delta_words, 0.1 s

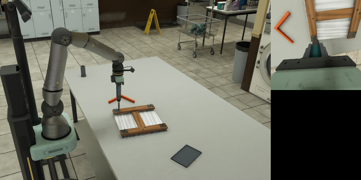R -100 750 1446, 0 100 0, 25 0 -97, 27. Base. Camera 919, 0 45 89, 100 0 0

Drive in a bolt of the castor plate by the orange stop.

R down 4 tipaway 0 close 10
